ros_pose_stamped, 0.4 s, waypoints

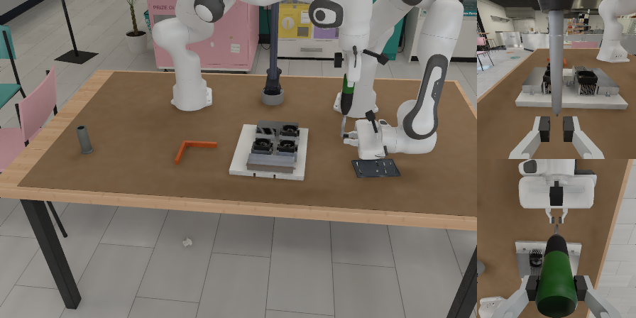R 450 271 328, -1 4 -100, 100 0 -1, 37. L 450 287 105, 0 -100 -1, -100 0 0, 14. Camera 1746 107 939, -80 -12 -59, -13 99 -3
right_pose: {position: {x: 0.4504, y: 0.2708, z: 0.3279}, orientation: {x: -0.707, y: -0.707, z: -0.011, w: 0.014}}
right_gripper: {position: 0.0368}
left_pose: {position: {x: 0.4497, y: 0.2872, z: 0.1048}, orientation: {x: 0.501, y: -0.502, z: 0.499, w: 0.498}}
left_gripper: {position: 0.0138}

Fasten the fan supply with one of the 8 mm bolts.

right_pose: {position: {x: 0.4550, y: 0.2110, z: 0.3377}, orientation: {x: -0.707, y: -0.707, z: -0.011, w: 0.015}}
right_gripper: {position: 0.0273}
left_pose: {position: {x: 0.4683, y: 0.2775, z: 0.1328}, orientation: {x: 0.500, y: -0.503, z: 0.500, w: 0.497}}
left_gripper: {position: 0.0538}
